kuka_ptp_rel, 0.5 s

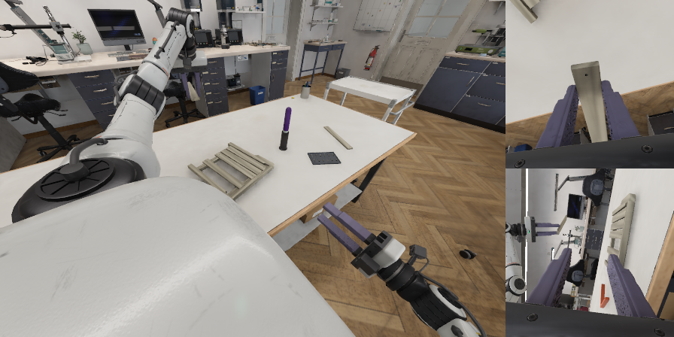R joints 54 19 -87 75 -5 34 -32, 448 174 899, 0 100 1, 0 1 -100, 50. L joints 86 77 -43 44 41 -97 32, 343 843 1074, 8 42 -90, -98 19 0, 33. Torso joints 347. Base. Head 55 42. Camera 117 69 1322, 43 61 -67, 82 -57 0

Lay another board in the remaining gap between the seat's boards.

R: PTP_REL {A1 -0.01, A2 0.08, A3 0.02, A4 -0.03, A5 -0.01, A6 0.12, A7 -0.01}
L: PTP_REL {A1 0.27, A2 -0.29, A3 -0.01, A4 -0.27, A5 -0.31, A6 -0.01, A7 -0.06}
L: GRIP(0.0)
SET_base({forward -49.1, left 0.0, turn_left 0.08})
